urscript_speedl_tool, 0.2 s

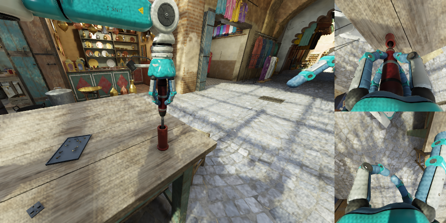R 308 48 170, 0 100 0, 21 0 98, 8, tips 0 -11 111, 96 0 109, 0 11 111, -96 0 108. L -16 123 352, -2 100 2, -77 -3 64, 22, tips 0 18 123, 18 0 122, 0 -18 122, -18 0 122. Base. Head 7 25. Camera 327, 0 42 91, 100 0 0

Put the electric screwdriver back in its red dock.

speedl(in_tool([0.000, 0.000, 0.000, 0.00, 0.00, 0.00]), a=5) # right
rq_move(240) # right
set_thumb([0.000, 0.000, 0.000]) # right
set_index([0.000, 0.000, 0.000]) # right
set_middle([0.000, 0.000, 0.000]) # right
set_ring([0.000, 0.000, 0.000]) # right
speedl(in_tool([-0.001, -0.007, 0.120, 0.00, 0.00, 0.00]), a=5) # left
rq_move(240) # left
set_thumb([0.000, 0.000, 0.000]) # left
set_index([0.000, 0.000, 0.000]) # left
set_middle([0.000, 0.000, 0.000]) # left
set_ring([0.000, 0.000, 0.000]) # left
set_base([0.000, 0.000, 0.00])
set_head([0.00, 0.00])
